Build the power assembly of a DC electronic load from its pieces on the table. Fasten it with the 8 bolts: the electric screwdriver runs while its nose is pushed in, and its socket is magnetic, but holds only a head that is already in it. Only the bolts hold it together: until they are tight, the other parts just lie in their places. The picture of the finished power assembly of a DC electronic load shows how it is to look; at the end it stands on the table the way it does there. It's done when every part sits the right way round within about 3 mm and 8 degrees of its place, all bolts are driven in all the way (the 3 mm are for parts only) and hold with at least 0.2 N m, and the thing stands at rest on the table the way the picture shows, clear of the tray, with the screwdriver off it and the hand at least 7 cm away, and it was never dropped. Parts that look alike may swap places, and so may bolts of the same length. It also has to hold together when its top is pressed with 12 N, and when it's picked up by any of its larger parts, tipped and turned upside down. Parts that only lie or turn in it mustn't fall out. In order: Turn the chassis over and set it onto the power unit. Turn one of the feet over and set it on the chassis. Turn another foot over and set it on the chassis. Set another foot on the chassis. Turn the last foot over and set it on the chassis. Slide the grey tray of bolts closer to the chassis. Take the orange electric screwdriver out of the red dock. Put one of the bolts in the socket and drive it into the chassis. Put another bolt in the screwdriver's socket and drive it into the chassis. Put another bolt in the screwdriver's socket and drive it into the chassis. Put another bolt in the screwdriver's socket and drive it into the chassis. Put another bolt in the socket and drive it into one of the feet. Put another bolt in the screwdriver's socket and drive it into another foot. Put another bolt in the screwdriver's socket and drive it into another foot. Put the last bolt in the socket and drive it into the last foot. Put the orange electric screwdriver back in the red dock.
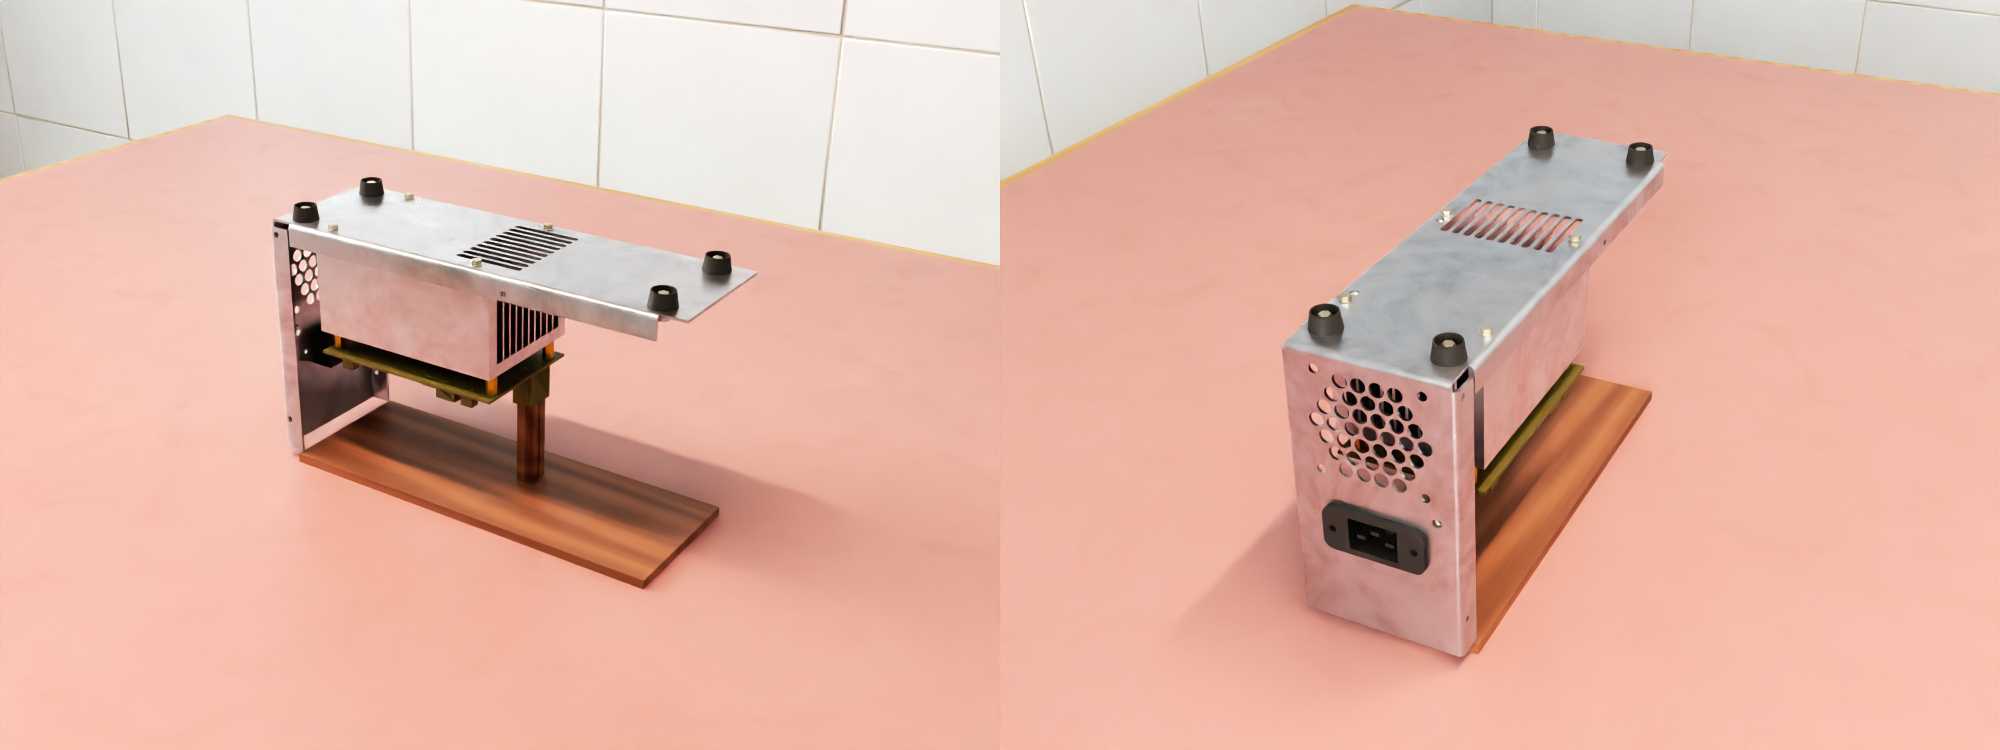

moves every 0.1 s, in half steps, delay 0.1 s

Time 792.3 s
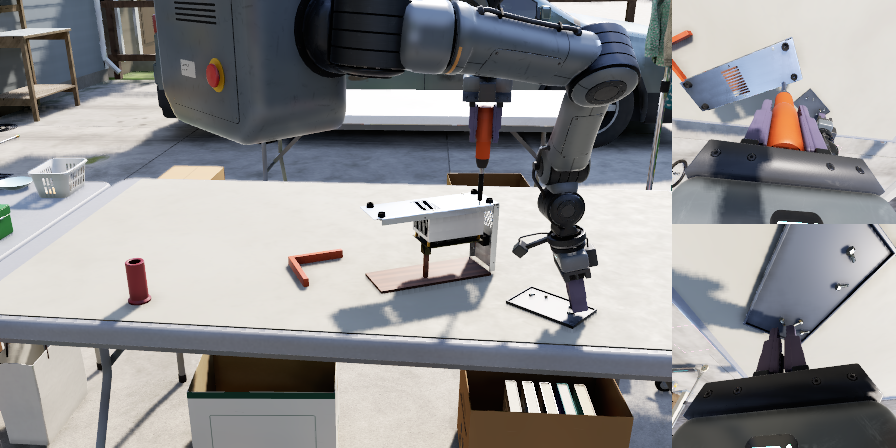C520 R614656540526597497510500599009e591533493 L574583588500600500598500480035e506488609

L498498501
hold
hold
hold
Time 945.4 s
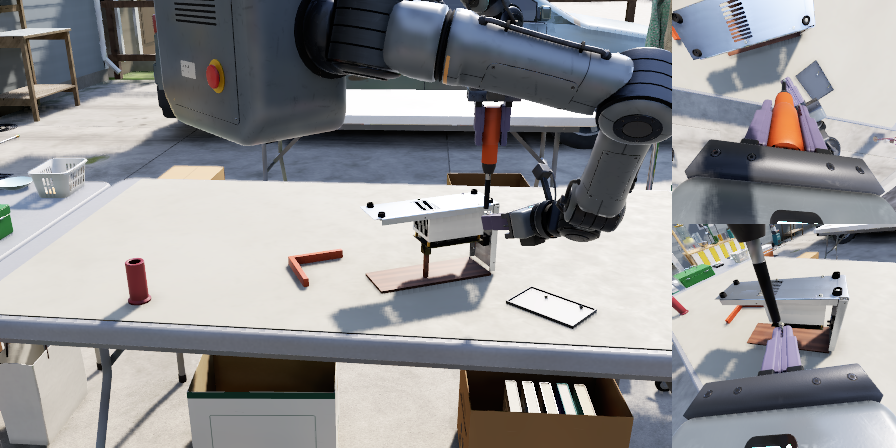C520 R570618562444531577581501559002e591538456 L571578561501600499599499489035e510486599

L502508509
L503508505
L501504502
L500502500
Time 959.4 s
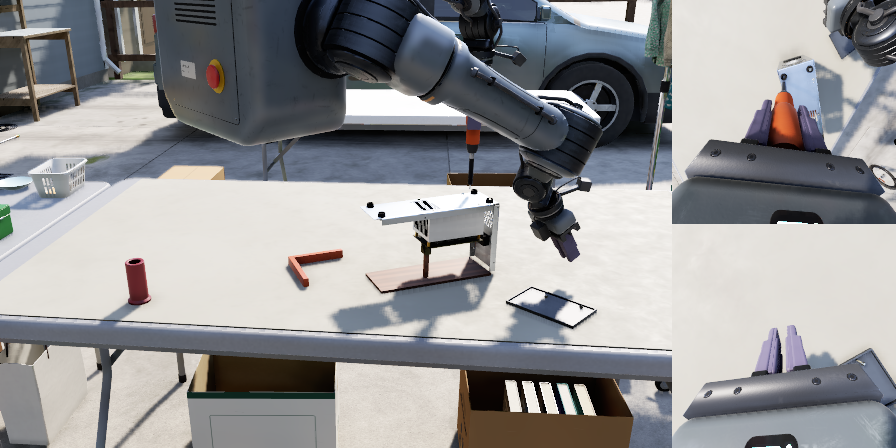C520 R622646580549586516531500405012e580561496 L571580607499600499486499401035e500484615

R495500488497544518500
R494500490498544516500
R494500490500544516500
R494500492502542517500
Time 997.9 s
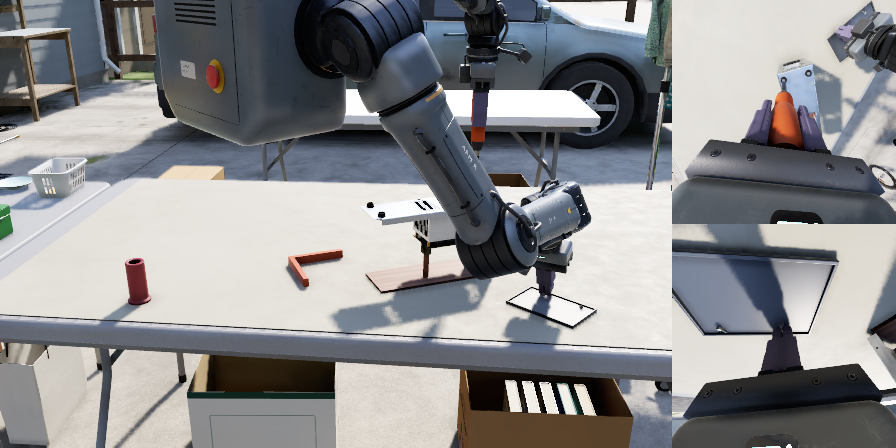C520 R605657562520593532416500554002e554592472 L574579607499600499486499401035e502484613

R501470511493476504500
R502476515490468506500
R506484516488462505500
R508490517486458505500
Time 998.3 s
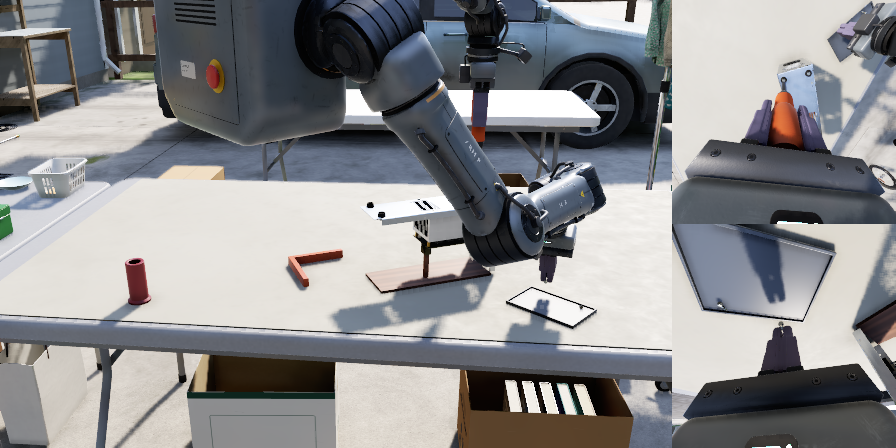C520 R606651565512595530408500540002e558589478 L574579607499600499486499401035e502484613

R506492516486458505500
R508490517485458502500
R508490518485456500500
R510490517486456498500
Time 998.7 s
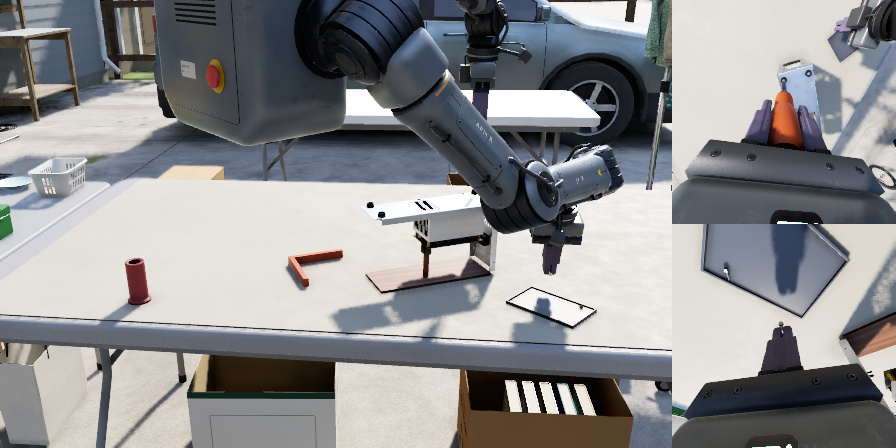C520 R607648568501598522400499508002e566580490 L574579607499600499486499401035e502484613

R511490515486458498500
R511490513484458498500
R509488513485456496500
R506488510487456495500
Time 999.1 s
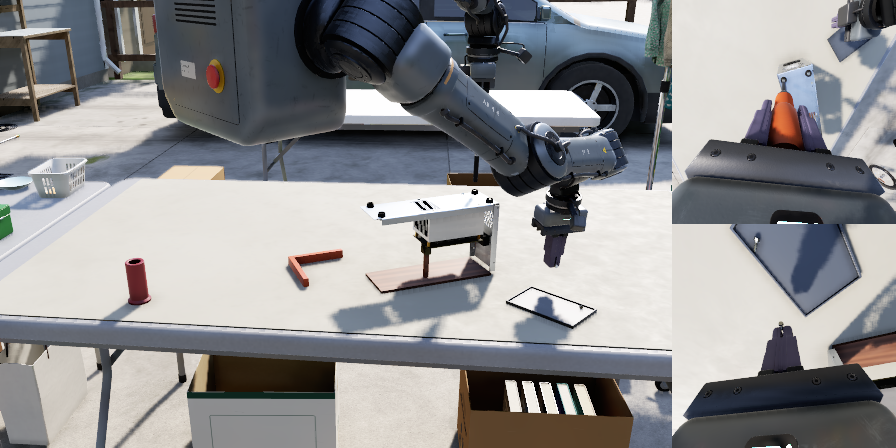C520 R610646572497599510403499475002e572568503 L574579607499600499486499401035e502484613

R502490507487458493500
R501492504487458493500
R501490504487456493500
R501488504488456491500
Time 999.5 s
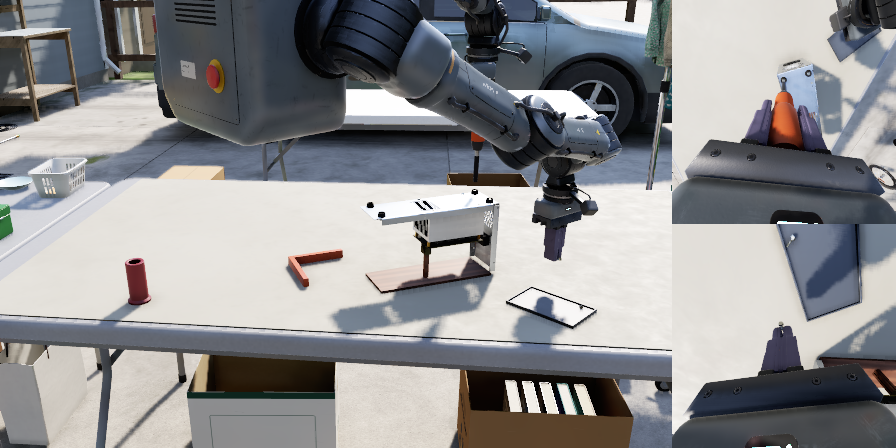C520 R610644574500600500417500444002e572561512 L574579607499600499486499401035e502484613

R501488504490458489500
R501490504490458489500
R501490504491458487500
R500490506493456488500 L501498498
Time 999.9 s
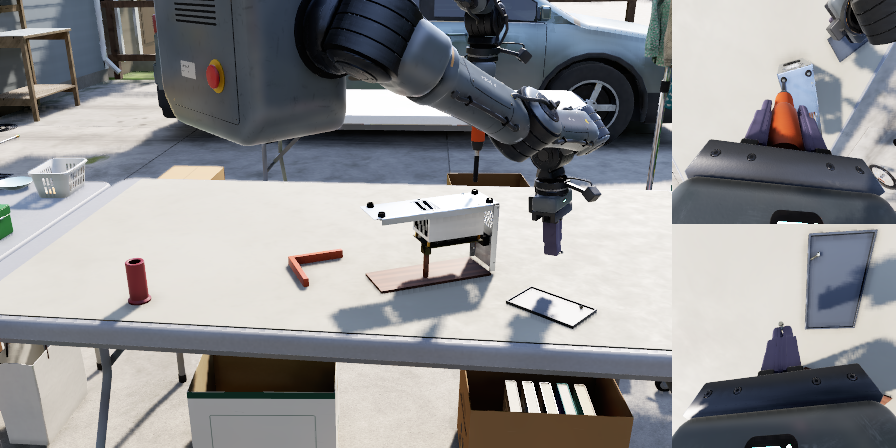C520 R610642575509599493440500420002e572559514 L574579607499600499486499401035e502484613

R502490507495456488500 L500498494
R502490507495458486500 L498496485
R500490508495458486500 L498494477
R500490506497458487500 L497494470
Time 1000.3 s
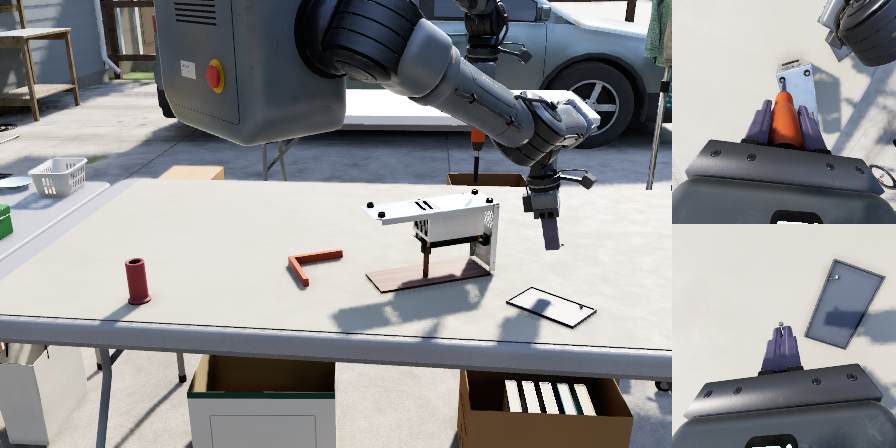C520 R611639576521597493470500405002e573561511 L574579605499600499486499401035e502484612

R500488506499456487500 L496494466
R497488503500456485500 L495492462
R493488502502458486500 L495492462
R490488499502458486500 L495492464
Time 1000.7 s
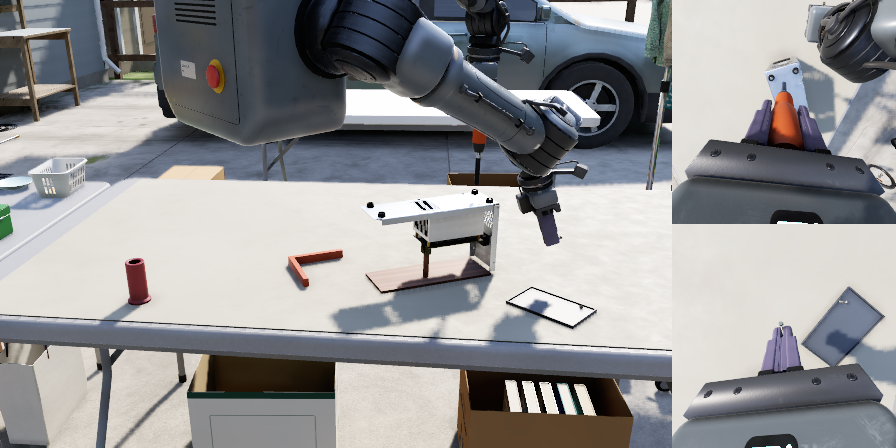C520 R610637578533594501503500400002e575563504 L573578598499600499485499401035e502483611

R488488497504458486500 L495492462
R486488496505456487500 L497492462
R485488496505456487500 L495492462
R483488495507458487500 L495492462
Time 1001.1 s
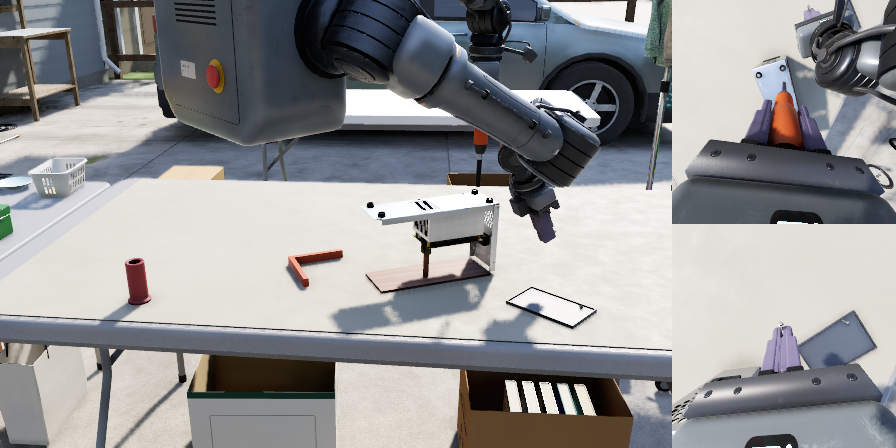C520 R607634577540590515536500407002e580563491 L572576589499600499486499401035e503482609

R482490497509458488500 L497494464
R482490497509456490500 L499494463
R482486497509456490500 L499494463
R482486497511456490500 L497492462
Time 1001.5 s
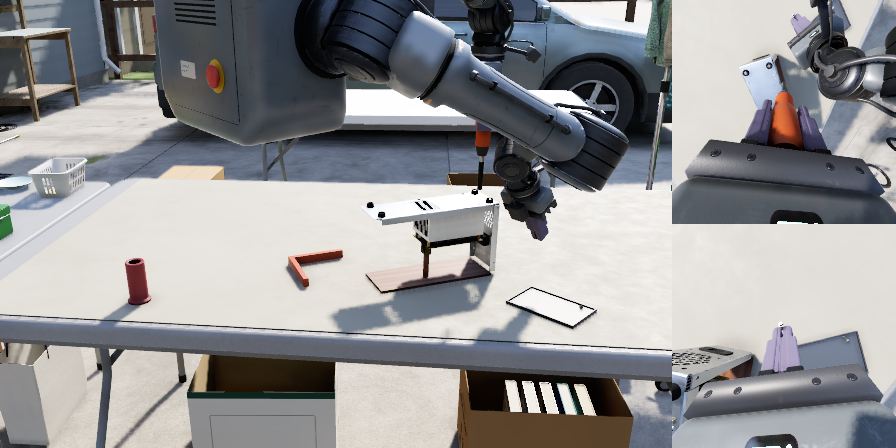C520 R603632576540585534564500424002e584560477 L571575581499600499486499401035e504481606

R482488497513456491500 L495492462
R480488499514456493500 L495492464
R478486498514456493500 L495492464
R475486493514456493500 L494494466
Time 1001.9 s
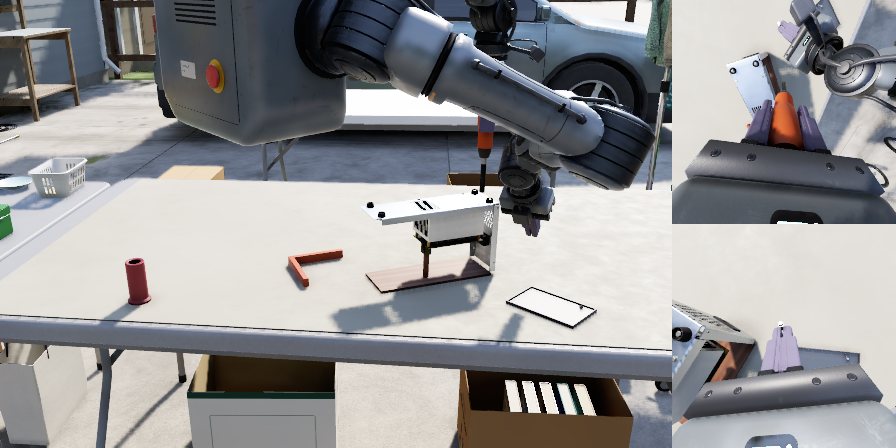C520 R598629576531579553586500449002e586556463 L570574572499600499486499401035e505480603

R472488489514456495500 L496494466
R469488486515458498500 L498496468
R467488485515458498500 L498498475
R465488483515456500500 L499502481
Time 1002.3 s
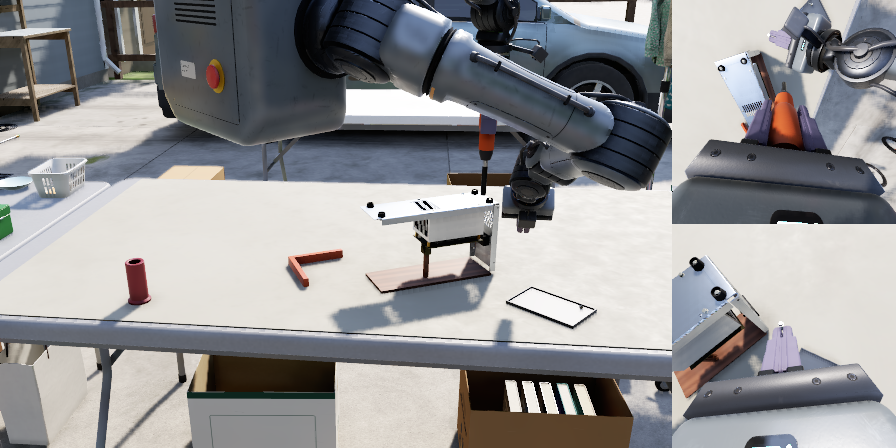C520 R592626573514571569598500480002e585553453 L569573565499600499485499401035e506480600

R461486482514456502500 L499504489
R462486480514456502500 L502506494
R462488478514456502500 L501508498
R462488478514456504500 L500510500
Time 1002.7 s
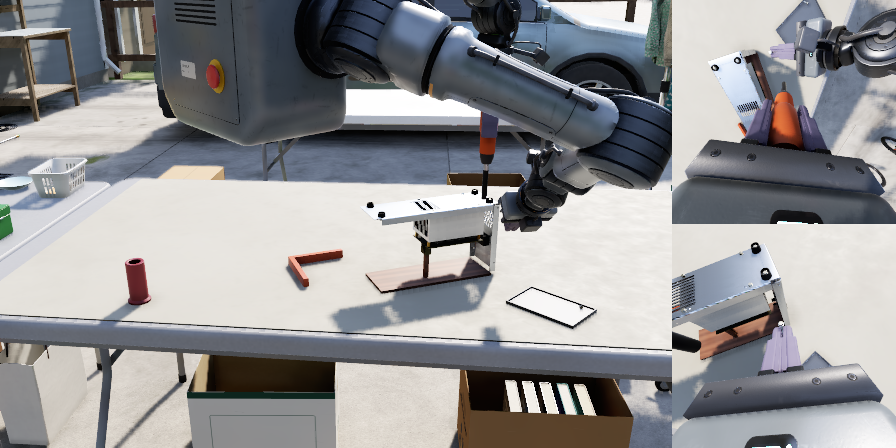C520 R583623569489563577599500514002e585550446 L569574562499600499486499401035e507481598

R460488479513456505500 L500512500
R462488480513460505500 L500510500
R468488479511464507500 L500508500
R475490483507472506500 L500506500
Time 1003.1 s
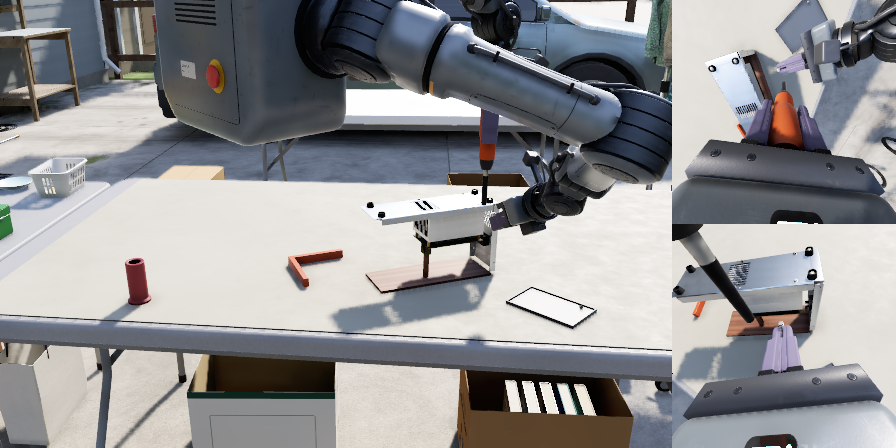C520 R574620563460553574588500548002e585548446 L569577562499600499486499401035e508483599

R484494490505482503500
R491498494503488503500 L500500500
hold
R498498499
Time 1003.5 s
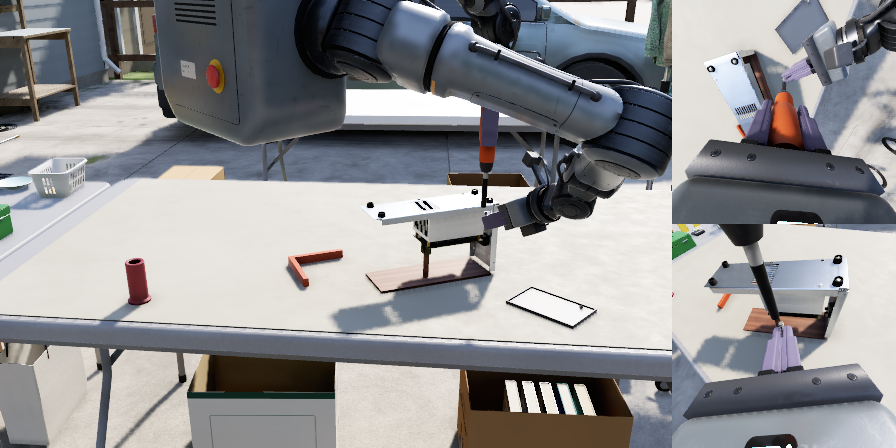C520 R571619561449549570581500559002e586547447 L569578562499600499486499401035e508483599

hold
R500500500
hold
hold
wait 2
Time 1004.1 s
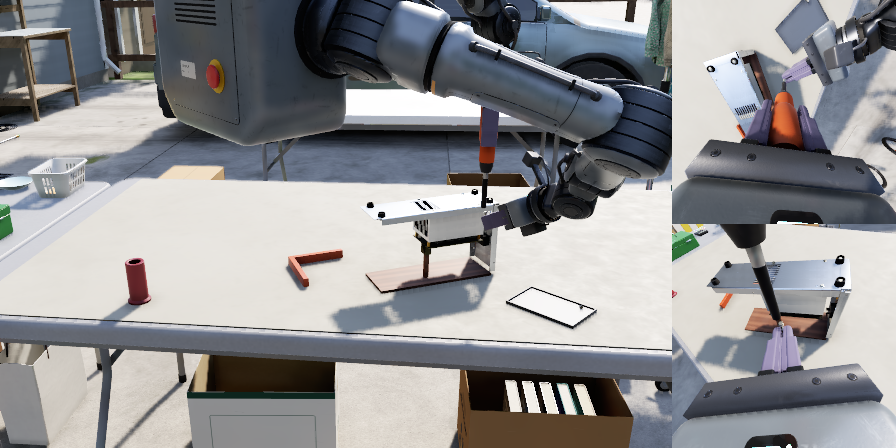C520 R571619561449549570581500559002e586547447 L569578562499600499486499401035e508483599

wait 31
L504502499
L507506498
L505508497
L502506499
L502504501
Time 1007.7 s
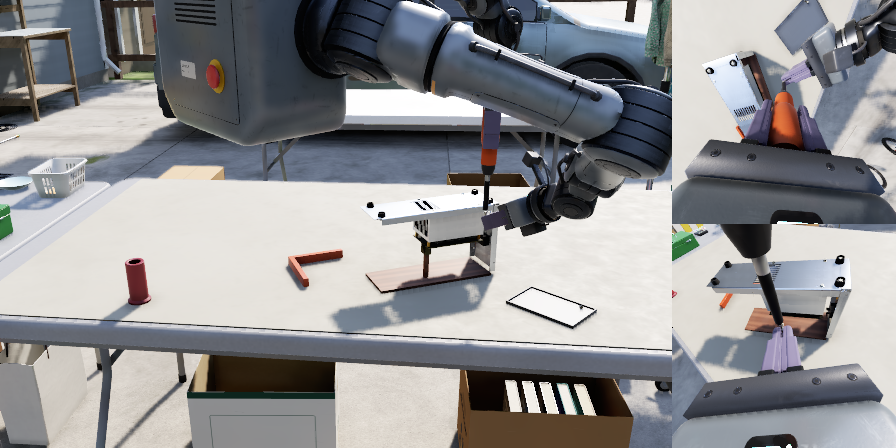C520 R571619561449549570581500559002e586547447 L570580561499600499486499401035e509485598

L500502500
L500502500
hold
hold
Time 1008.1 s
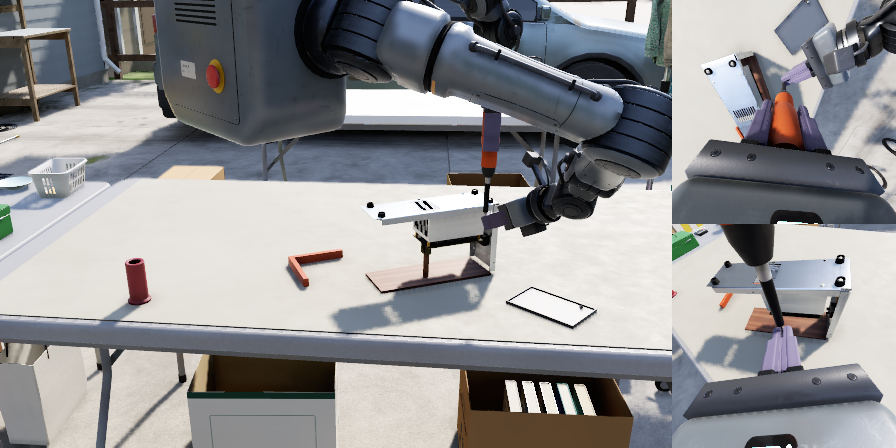C520 R571619561449550570581500559002e586547447 L570580561499600499486499401035e510485598

L500500500
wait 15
L501500502
hold
L501500504
L499502502502490501500
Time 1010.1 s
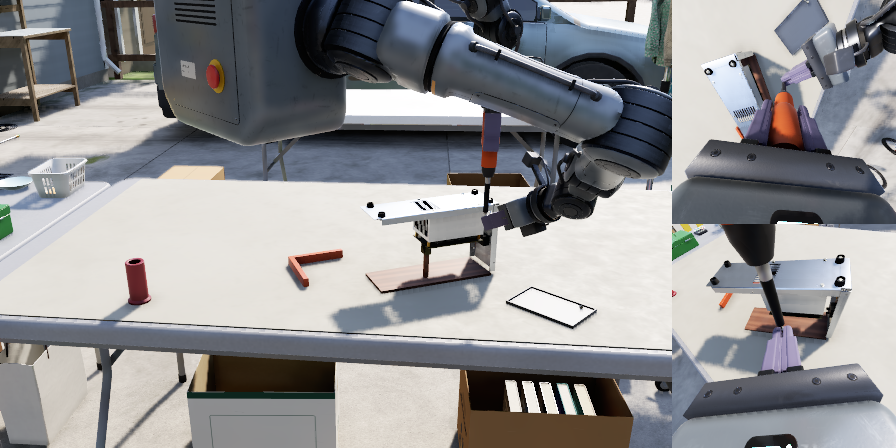C520 R571619561449550570581500559002e586547447 L570580562499600499485499401035e510485598

L500502500502468501500
L500500500500448500500
L500500500500442500500e502510507
L500500500500442500500
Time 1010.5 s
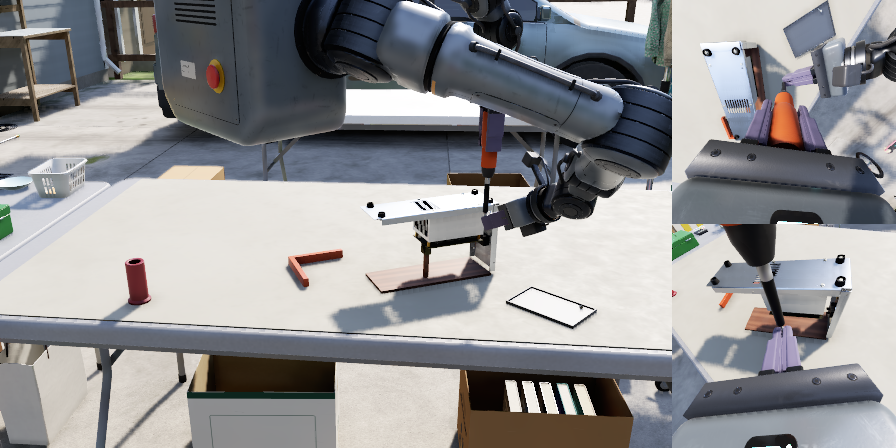C520 R571619561449550570581500559001e586547447 L570580562499600499514499401035e510487599

L501500498502442501500
L500500500500442500500
L500498500500442500500
L499498502500442500500e501500498
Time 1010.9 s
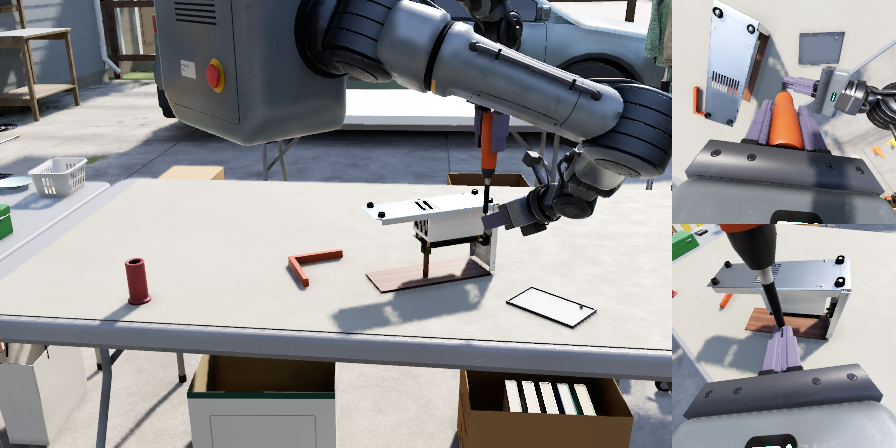C520 R571618561448549570581500559001e586547447 L570581562500600499556500417035e511490600

L500498500500444500500
L500496500502448501500e501502498
L500496500502452501500e502494494
L502496501500454500500e500488494
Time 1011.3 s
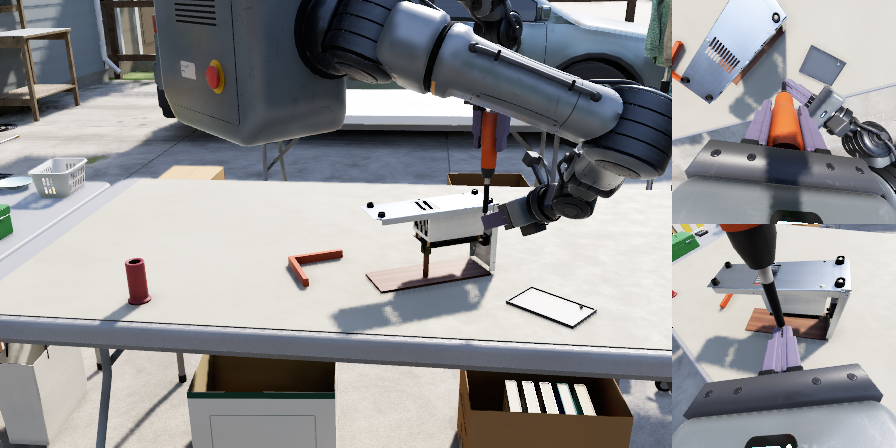C520 R571618561448549570581500559001e586547447 L570581562500600500585500447035e511491601

L501496502499454502500
L500496500501456502500e501502498
L501494498502460501500e499494496
L500494500500470500500e497488495
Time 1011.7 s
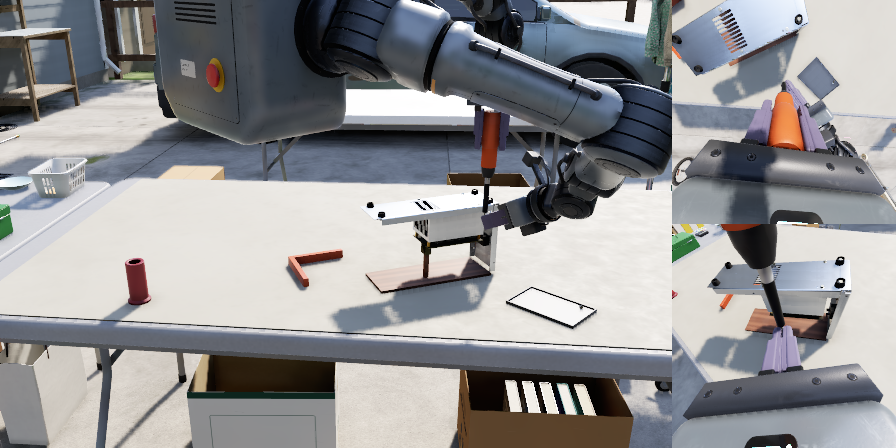C520 R570618561448549570581500559001e586547447 L571580562499600500598500479035e511490600

L500494500500484500500
hold
L500496500
hold
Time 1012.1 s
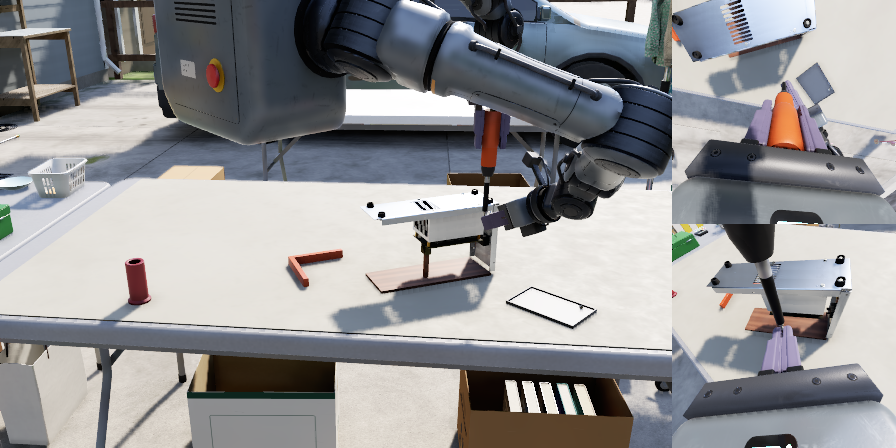C520 R571619561449549570581500559002e586547447 L571580562500600500599500489035e511489600

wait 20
L500496500
hold
hold
hold
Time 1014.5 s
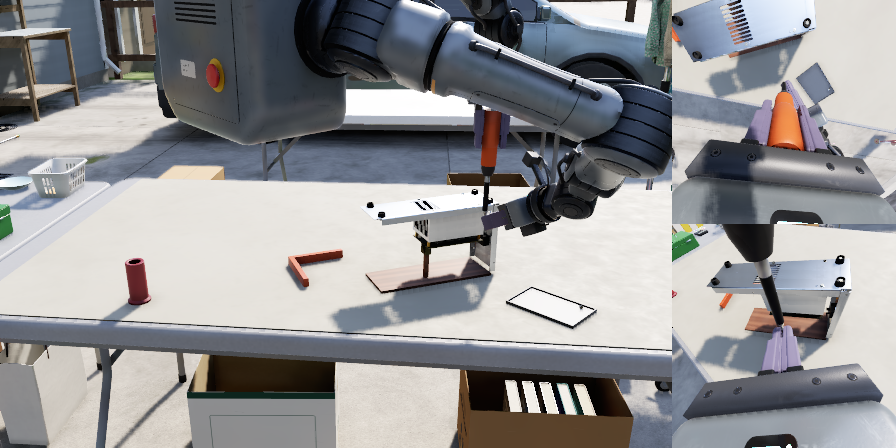C520 R571619561449549570581500559002e586547447 L571580562500600500599500489035e511489600

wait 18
L500496500
L500494500
L500492500
L501492498
L499494496
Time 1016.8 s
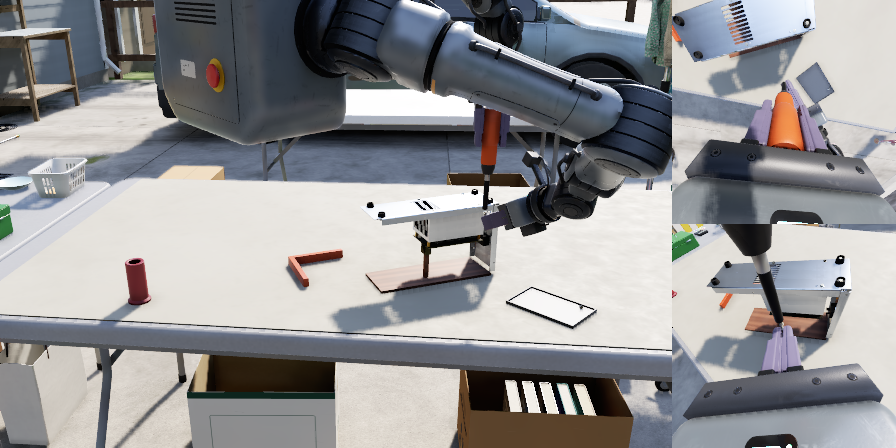C520 R571619561449549570581500559002e586547447 L570579562500600500599500489035e511488600

L500494494
L499496496
hold
L500498500
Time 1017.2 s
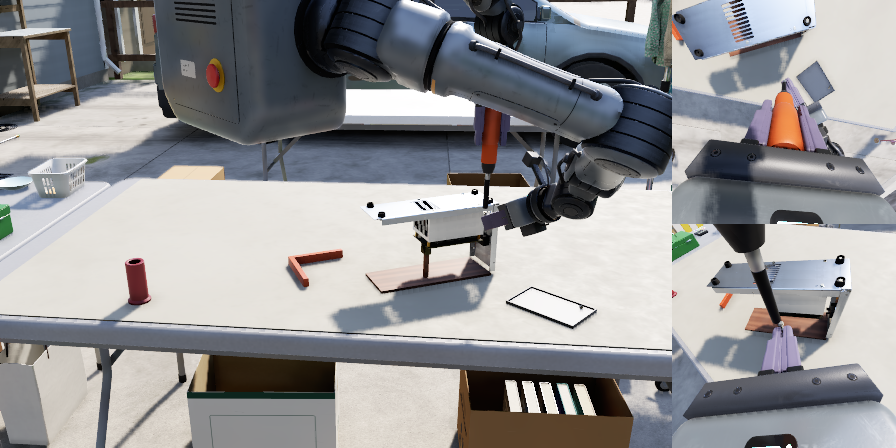C520 R571619561449549570581500559002e586547447 L570578561500600500599500489035e511488599

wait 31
L501500502
L503506505
L503508505
L503504503
L501502502
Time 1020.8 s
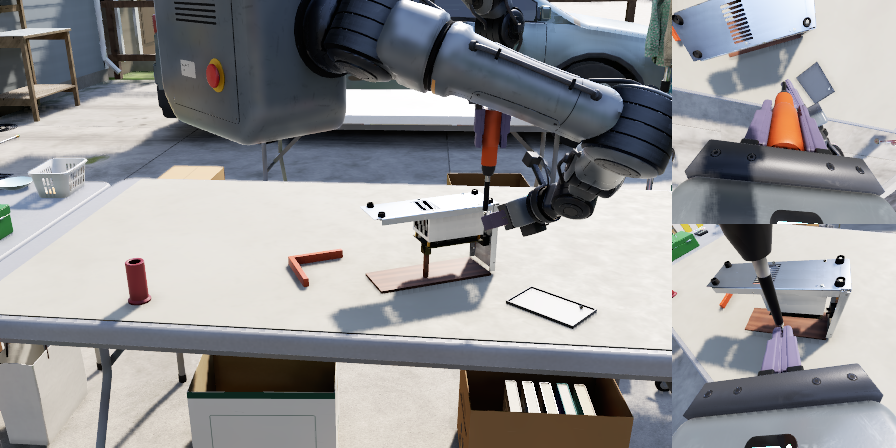C520 R571619561449549570581500559002e586547447 L571580561499600500599501489035e511489599

L501502502
L500502500
L500502500
hold
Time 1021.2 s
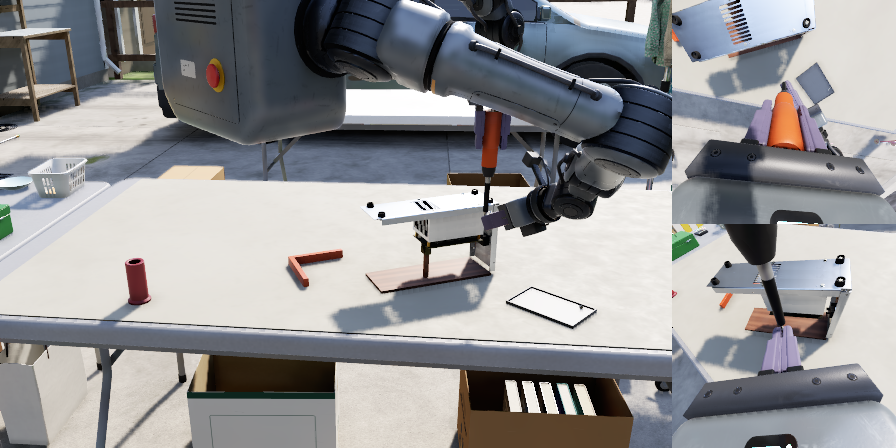C520 R571619561449549570581500559002e586547447 L571580562500600500599500489035e511489600

hold
hold
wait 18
L500498500500504500500
L500498500500524500500
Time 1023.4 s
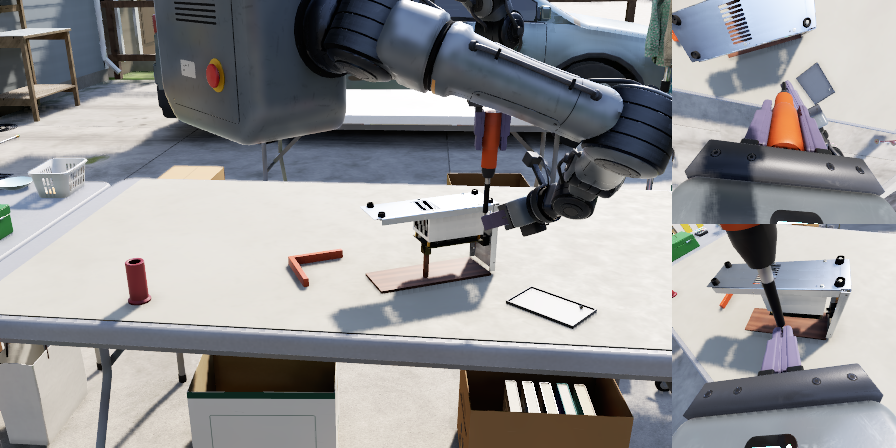C520 R571618561449549570581500559002e586547447 L571581562500600500599500489035e511490600

L500498500500546500500
L500496500500556500500
L500496500500558500500e495478488
L500496500500558500500
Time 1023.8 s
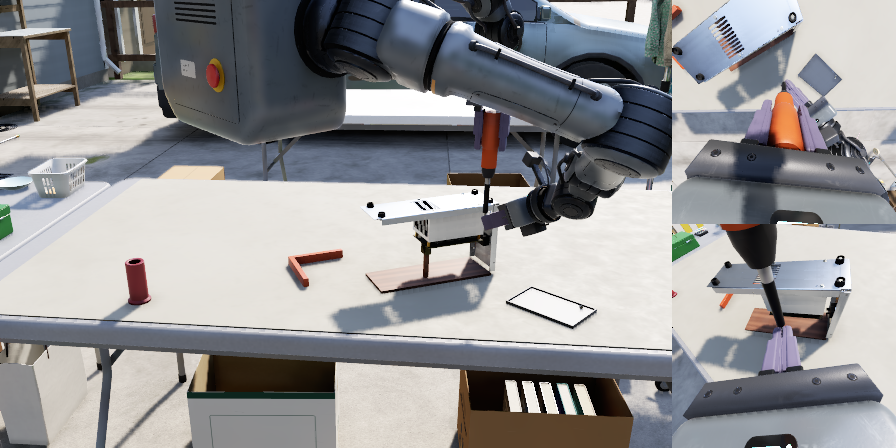C520 R571618561449549570581500559001e586547447 L571581562499600499592500461035e511488599

L501496498500558500500
L500498500500558500500
L500498500500558500500
L502498501500556500500
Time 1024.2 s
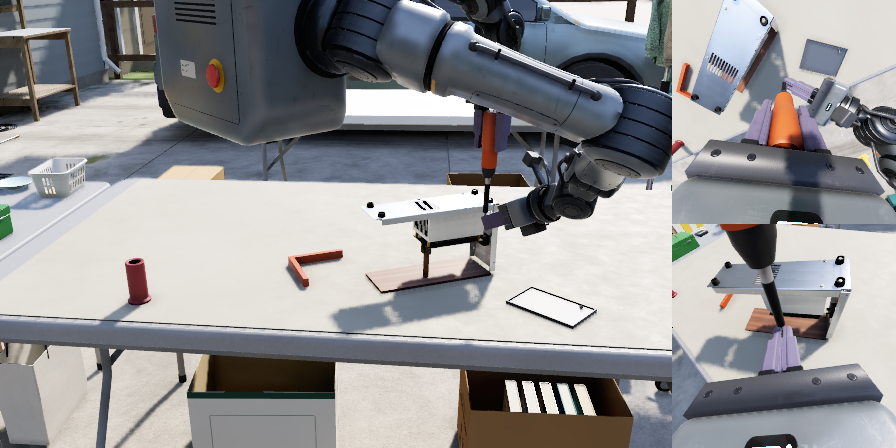C520 R571619561449549570581500559002e586547447 L571581561499600499561500421035e509483596

L502496501500554500500
L502496501500552500500e493480486
L500496500500548500500
R500500500 L500496500500544500500
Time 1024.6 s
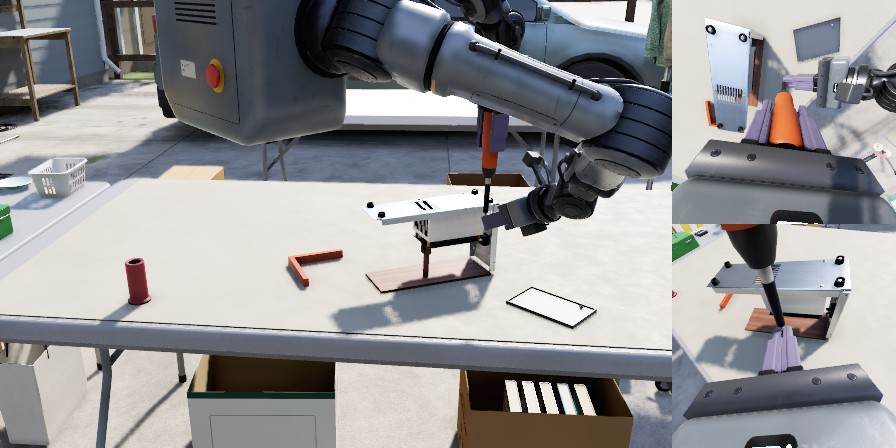C520 R571618561449549570581500559002e586547447 L571581562498600500529500404035e509481594

L500496500500544500500
L500496500500542500500
L500496500500536500500
L500496500499522502500e499502502
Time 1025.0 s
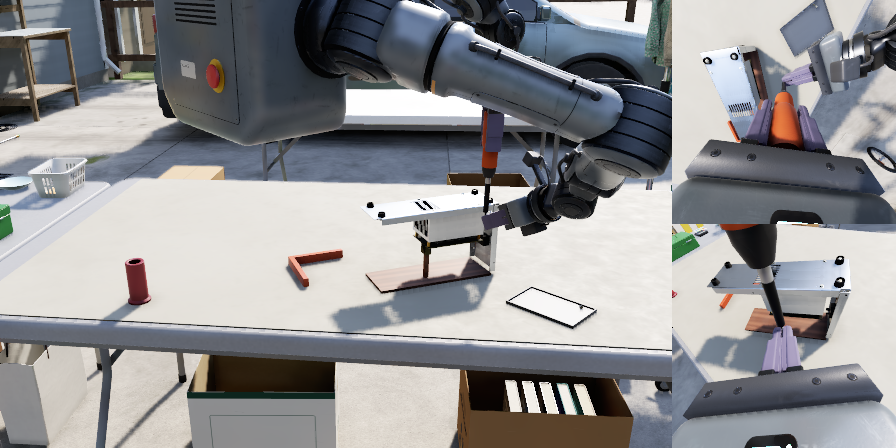C520 R571618561448549570581500559002e586547447 L570580561498600500495500400035e508478591

hold
L500496500
hold
hold
